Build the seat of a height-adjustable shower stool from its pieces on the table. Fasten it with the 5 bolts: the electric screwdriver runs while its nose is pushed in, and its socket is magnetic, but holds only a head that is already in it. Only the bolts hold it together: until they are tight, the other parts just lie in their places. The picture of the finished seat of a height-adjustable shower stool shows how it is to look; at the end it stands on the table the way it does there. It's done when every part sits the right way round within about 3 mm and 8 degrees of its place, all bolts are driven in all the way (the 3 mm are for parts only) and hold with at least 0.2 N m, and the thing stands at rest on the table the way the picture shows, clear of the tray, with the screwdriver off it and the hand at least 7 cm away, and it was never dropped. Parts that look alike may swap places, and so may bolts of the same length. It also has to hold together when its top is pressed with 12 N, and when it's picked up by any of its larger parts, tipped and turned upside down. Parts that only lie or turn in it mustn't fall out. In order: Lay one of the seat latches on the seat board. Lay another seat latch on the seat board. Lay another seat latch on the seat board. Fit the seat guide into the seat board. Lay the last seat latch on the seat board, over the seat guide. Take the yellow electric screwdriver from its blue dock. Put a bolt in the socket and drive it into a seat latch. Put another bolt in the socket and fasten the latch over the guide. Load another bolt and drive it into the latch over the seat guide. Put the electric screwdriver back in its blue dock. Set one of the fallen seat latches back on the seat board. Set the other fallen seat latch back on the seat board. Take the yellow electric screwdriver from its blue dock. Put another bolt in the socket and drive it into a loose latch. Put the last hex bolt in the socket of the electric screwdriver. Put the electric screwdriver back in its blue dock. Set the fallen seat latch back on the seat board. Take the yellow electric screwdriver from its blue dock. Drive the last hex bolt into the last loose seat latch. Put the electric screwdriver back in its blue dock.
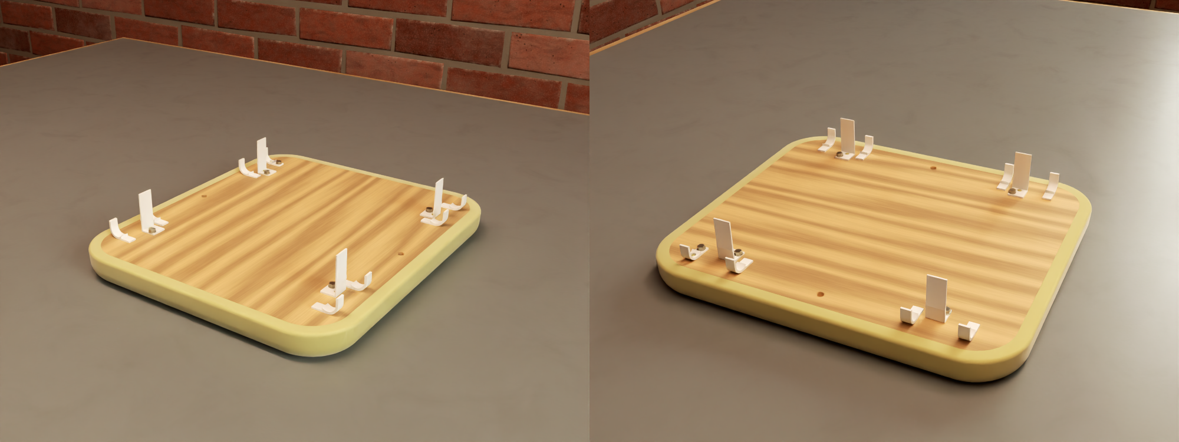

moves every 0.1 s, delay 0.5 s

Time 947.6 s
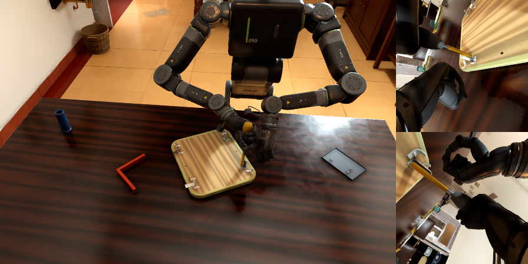C542 R540691431490504401599510491000t515559617i523547623m505541619r490539573l478537570e465682535 L564723451528594479558501581000t518460606i519449608m506457568r490458561l479460555e643667492

hold
hold
hold
hold
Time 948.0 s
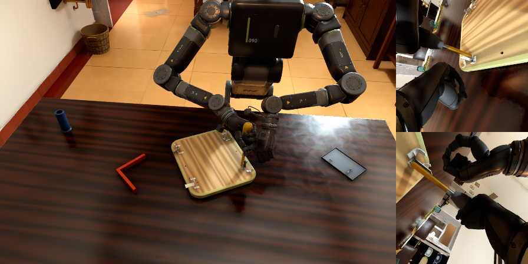C542 R539691431490505401599510491000t515559617i523547623m505541619r490539573l478537570e465681535 L565723451528594479558501581000t518460606i519449608m506457568r490458561l479460555e643667492

hold
hold
Rt506507496
hold
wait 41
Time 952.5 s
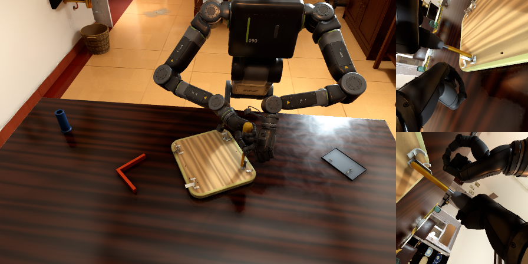C542 R539691431490505401599510491000t515559617i523547623m505541619r490539573l478537570e465682535 L564723451528594479558501581000t518460606i519449608m506457568r490458561l479460555e643667492

hold
hold
hold
hold
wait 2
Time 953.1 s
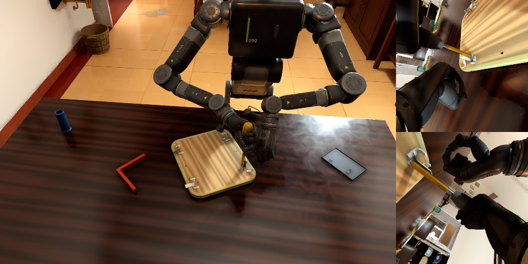C542 R539691431490505401599510491000t515559617i523547623m505541619r490539573l478537570e465682535 L564723451528594479558501581000t518460606i519449608m506457568r490458561l479460555e643667492

hold
hold
hold
hold
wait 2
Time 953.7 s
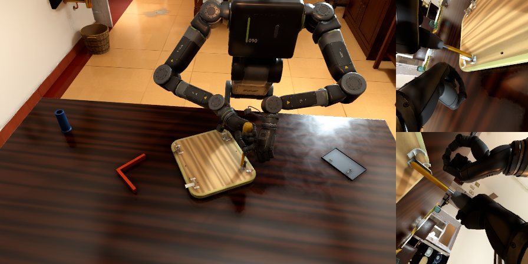C542 R539691431490505401599510491000t515559617i523547623m505541619r490539573l478537570e465682535 L564723451528594479558501581000t518460606i519449608m506457568r490458561l479460555e643667492

hold
hold
hold
hold
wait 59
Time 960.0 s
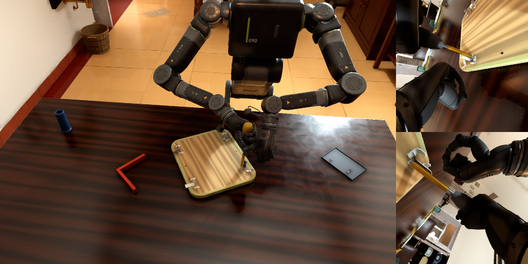C542 R539691431490505401599510491000t515559617i523547623m505541619r490539573l478537570e465682535 L564723451528594479558501581000t518460606i519449608m506457568r490458561l479460555e643667492

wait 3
R501500500
R501502500
R501503500
R501504500
R501504500
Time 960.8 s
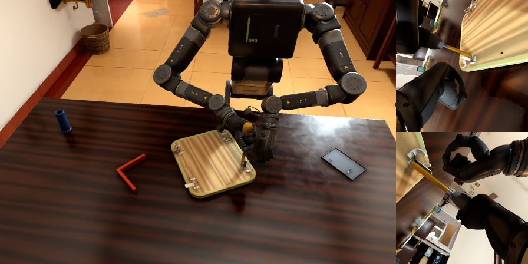C542 R539691431490504401599510491000t515559617i523547623m505541619r490539573l478537570e465682535 L564723451528594479558501581000t518460606i519449608m506457568r490458561l479460555e643667492

Ri497491496
R500504500
hold
R500504501
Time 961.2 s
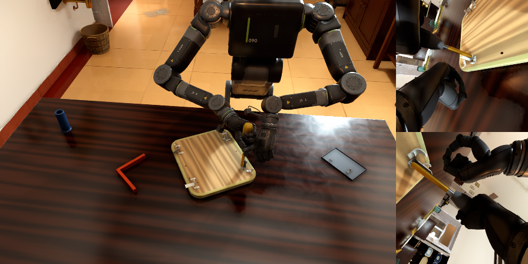C542 R540691431491505401599510491000t515559617i523547623m505541619r490539573l478537570e466682534 L564723451528594479558501581000t518460606i519449608m506457568r490458561l479460555e643667492

R500504501i497490495
hold
R500504501
R500505501
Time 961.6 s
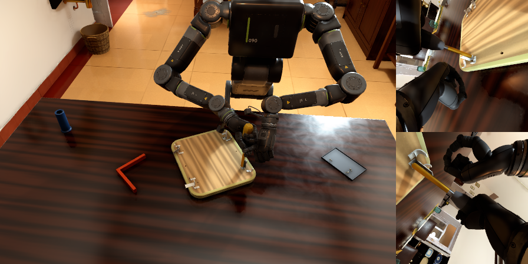C542 R540692430491505401599510491000t515559617i523548623m505541619r490539573l478537570e466681534 L564723451528594479558501581000t518460606i519449608m506457568r490458561l479460555e643667492

Rt507508496i499491496
hold
R500505500i498491496
hold
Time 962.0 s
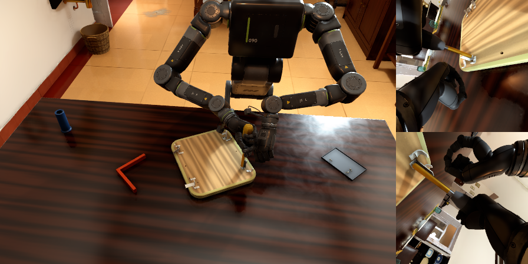C542 R540692430491506401599510491000t514559617i522548623m505541618r490539573l478537570e466681534 L564723451528594479558501581000t518460606i519449608m506457568r490458561l479460555e643667492

Ri496491496
hold
Rt506507496
hold
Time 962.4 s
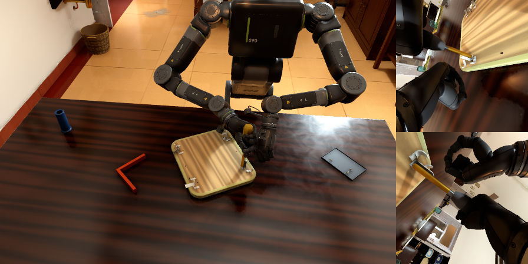C542 R540692430491506401599510491000t516559617i524547623m505541619r490539573l478537570e466681534 L564723451528594479558501581000t518460606i519449608m506457568r490458561l479460555e643667492

hold
hold
hold
hold
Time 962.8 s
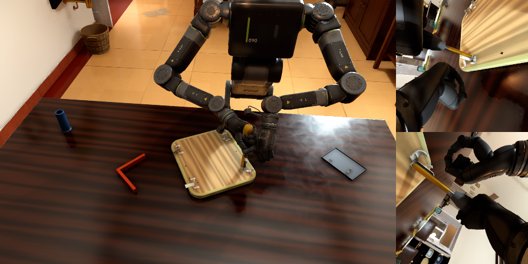C542 R540692430491506401599510491000t515559617i522548623m505541618r490539573l478537570e466681534 L564723451528594479558501581000t518460606i519449608m506457568r490458561l479460555e643667492

R500504501
hold
R500505502
hold
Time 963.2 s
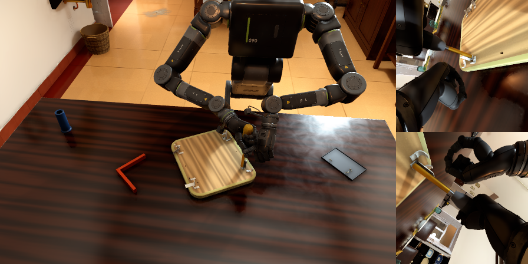C542 R540693430491506401599510491000t514558617i522548623m505540618r490539573l478537570e466681534 L564723451528594479558501581000t518460606i519449608m506457568r490458561l479460555e643667492

hold
R500505501
hold
hold
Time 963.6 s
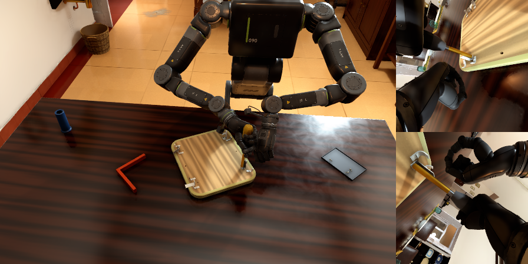C542 R540693430491506401599510491000t514558617i522548623m505540618r490539573l478537570e466681534 L564723451528594479558501581000t518460606i519449608m506457568r490458561l479460555e643667492

R500506501
hold
R500505501
hold
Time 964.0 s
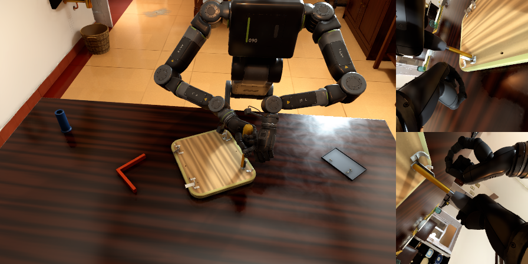C542 R540693430491506401599510491000t514558617i522548623m505540618r490539573l478537570e466682534 L564723451528594479558501581000t518460606i519449608m506457568r490458561l479460555e643667492

R500505501
hold
hold
hold
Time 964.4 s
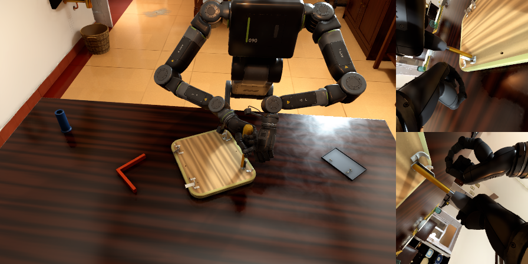C542 R540693430491506401599510491000t514558617i522548623m505540618r490539573l478537570e466682534 L564723451528594479558501581000t518460606i519449608m506457568r490458561l479460555e643667492

Rl501502489
R500506501
hold
R500505501
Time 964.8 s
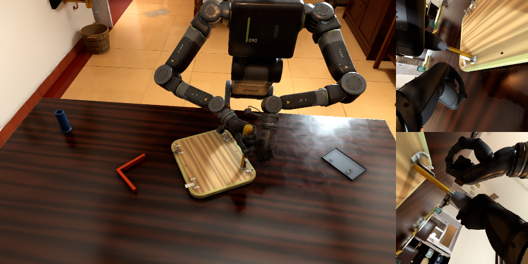C542 R540693430491506401599510492000t514558617i522548623m505540618r490539573l478537570e466682534 L564723451528594479558501581000t518460606i519449608m506457568r490458561l479460555e643667492

hold
hold
hold
hold
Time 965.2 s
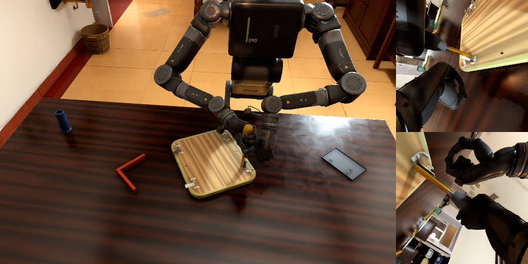C542 R540693430491506401599510492000t514558617i521548623m505540618r490539573l478537570e466682534 L564723451528594479558501581000t518460606i519449608m506457568r490458561l479460555e643667492

hold
Rt506507496
hold
R500503501
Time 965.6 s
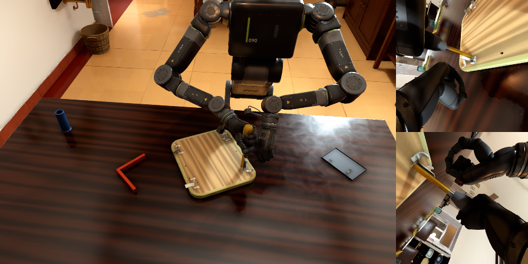C542 R540693430491506401599510492000t514558617i521548623m505540618r490539573l478537570e466682534 L564723451528594479558501581000t518460606i519449608m506457568r490458561l479460555e643667492

R500500501
R500498501
hold
hold
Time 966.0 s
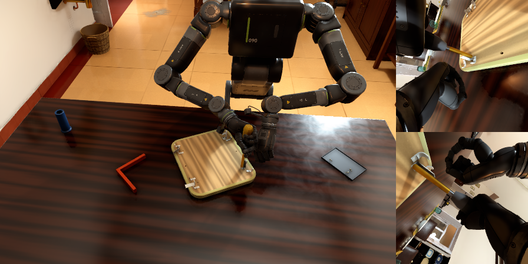C542 R540693430491506401599510491000t514558617i521548623m505540618r490539573l478537570e466682534 L564723451528594479558501581000t518460606i519449608m506457568r490458561l479460555e643667492

Rt506507497
hold
hold
hold
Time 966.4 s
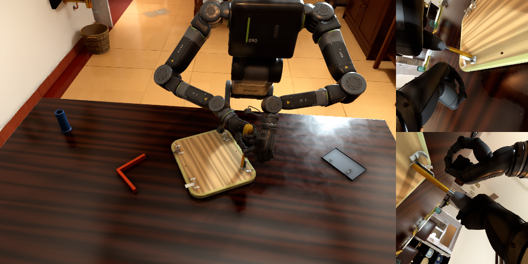C542 R540692430491506401599510491000t514558617i521548623m505540618r490539573l478537570e466682534 L564723451528594479558501581000t518460606i519449608m506457568r490458561l479460555e643667492

hold
hold
R500500501
R500499501
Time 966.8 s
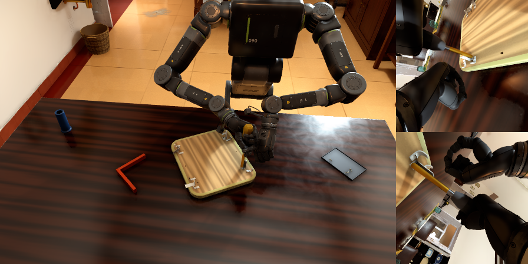C542 R540692430491505401599510491000t514558617i521548623m505540618r490539573l478537570e466682534 L564723451528594479558501581000t518460606i519449608m506457568r490458561l479460555e643667492

hold
hold
hold
hold
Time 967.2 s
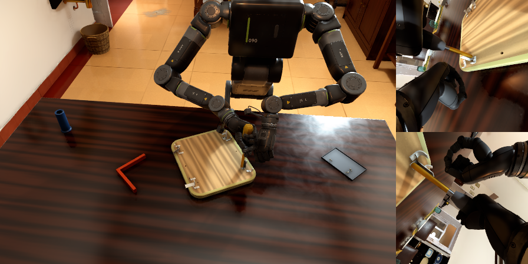C542 R540692430491505401599510491000t514558617i521548623m505540618r490539573l478537570e466682534 L564723451528594479558501581000t518460606i519449608m506457568r490458561l479460555e643667492

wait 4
R500499501
hold
R501499501
hold
hold
hold
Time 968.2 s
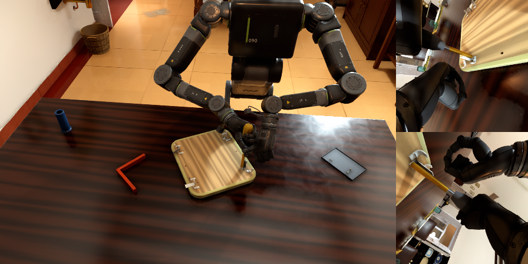C542 R540692430491505401599510491000t514558617i521548623m505540618r490539573l478537570e466682534 L564723451528594479558501581000t518460606i519449608m506457568r490458561l479460555e643667492

hold
hold
hold
hold
R500498501
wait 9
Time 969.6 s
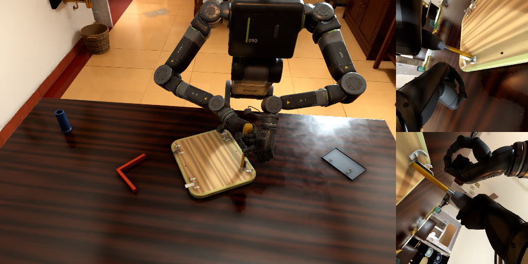C542 R540692431491505401599510491000t514558617i521548623m505540618r490539573l478537570e466682534 L564723451528594479558501581000t518460606i519449608m506457568r490458561l479460555e643667492

hold
hold
R500498502
hold
hold
R501498501
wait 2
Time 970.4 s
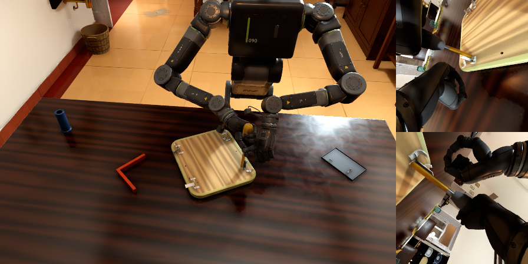C542 R540692431491505401599510491000t514558617i521548623m505540618r490539573l478537570e466682535 L564723451528594479558501581000t518460606i519449608m506457568r490458561l479460555e643667492

Rt505507496
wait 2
Rt505507497
R500487501
R501464500
R501457500
R501474501
hold
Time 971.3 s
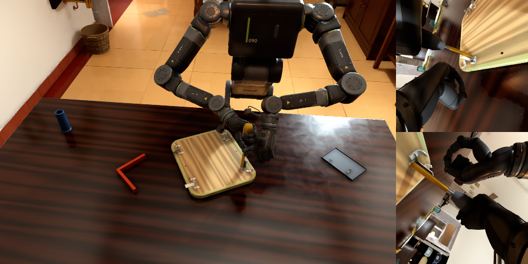C542 R540692431490504401599510491000t514558617i521548623m505540618r490539573l478537570e466682535 L564723451528594479558501581000t518460606i519449608m506457568r490458561l479460555e643667492

hold
hold
hold
hold
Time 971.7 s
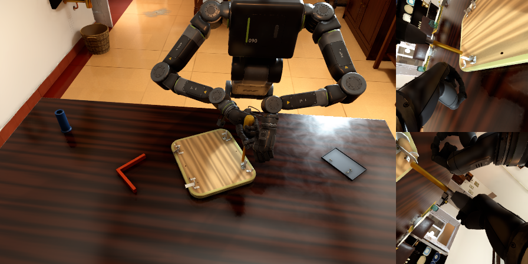C542 R540681430490504401599510491000t514558617i521548623m505540618r490539573l478537570e463676531 L564723451528594479558501581000t518460606i519449608m506457568r490458561l479460555e643667492

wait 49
Rt504507497
hold
hold
hold
hold
hold
hold
hold
hold
Rt504507496
hold
hold
hold
hold
hold
hold
hold
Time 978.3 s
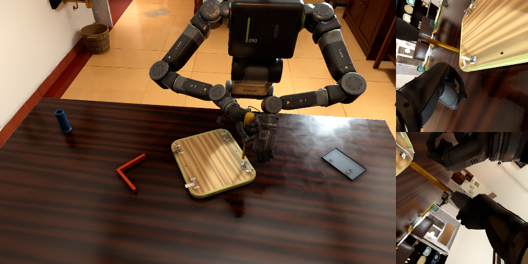C542 R540679431490504401599510491000t514558617i521548623m505540618r490539573l478537570e462675530 L564723451528594479558501581000t518460606i519449608m506457568r490458561l479460555e643667492

hold
hold
hold
hold
hold
hold
hold
hold
hold
Rt504506497
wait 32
Rt503506497
hold
hold
hold
hold
hold
hold
hold
hold
hold
hold
hold
hold
hold
hold
hold
hold
hold
hold
hold
hold
B500502500
B500510500
B500523500
L504499501500500501500 B500537500
B501548500
B501556500
B500559500
B500557500
B501552499
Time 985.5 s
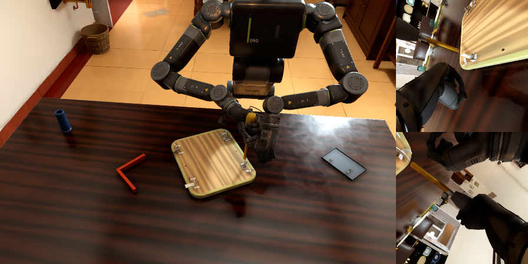C542 R542679430490504401599510491000t514558617i521548623m505540618r490539573l478537570e467675530 L568723450529593479558501581000t518460606i519449608m506457568r490458561l479460555e648667491

B501543499
B500531500
B500517500
hold
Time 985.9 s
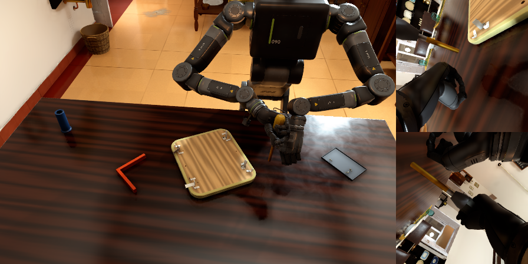C542 R568679427491504401599510491000t514558617i521548623m505540618r490539573l478537570e490675527 L592723447527594479558501581000t518460606i519449608m506457568r490458561l479460555e671667489

hold
hold
R502498501501500500500
hold
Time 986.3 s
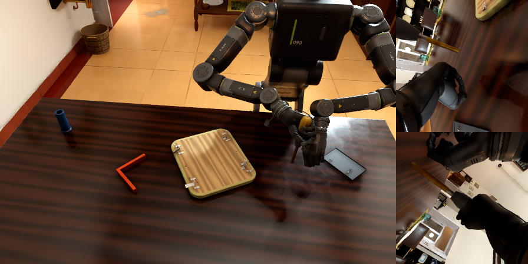C542 R587679425490504401599511491000t514558617i521548623m505540618r490539573l478537570e508675525 L611723445527594479558501581000t518460606i519449608m506457568r490458561l479460555e689667486

hold
hold
hold
hold
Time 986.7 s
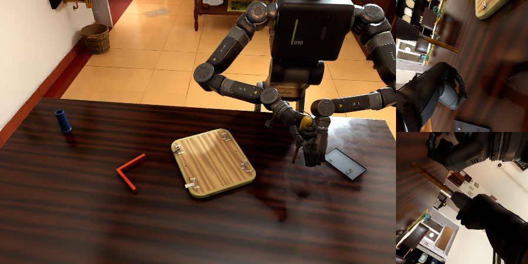C542 R586679425490504401599510491000t514558617i521548623m505540618r490539573l478537570e509675525 L611723445528594479559501581000t518460606i519449608m506457568r490458561l479460555e690667486

hold
hold
hold
hold
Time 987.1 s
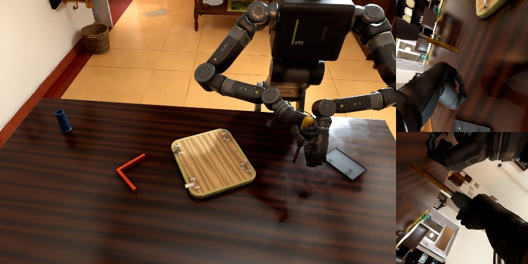C542 R587679425490504401599510491000t514558617i521548623m505540618r490539573l478537570e509675525 L612723445527594479558501581000t518460606i519449608m506457568r490458561l479460555e690667486

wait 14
R500498502501501500500 L502498501500501500500t501496499i501504498m500500501
R497496503502505498500 L509496500503505502500t501492496i502508495
R493493505504510495500 L516493498506509504500t501491495i502509494m500499498r500500498l500499499
R491492506505514494500 L523490497507512505500t502487492i503512492m500500497r500500497l500499498
R489491506505516494500 L526490497508515505500t502486491i503512491m500500498r500500498
R487491506506517493500 L527492496509516506500t501490494i502508494m500501501r500500501l501501501
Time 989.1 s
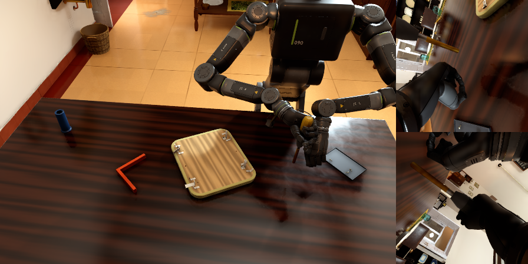C542 R587679425490504401599510491000t514558617i521548623m505540618r490539573l478537570e509675525 L612723445528594479558501581000t518460606i519449608m506457568r490458561l479460555e690667486

R486491506506518493500t502505497 L527494496510516506500t500497498i500500498m500500502r500502503l501501504
R486491505506518493500 L526497496510516506500t500503500i499494500m500500507r500501507l500501503
R487492506506518493500 L525499496510515506500i499495501r500501505
R487491506506518492500 L526501496510515506500t500504501i499495501m500500505r500499503l500500502
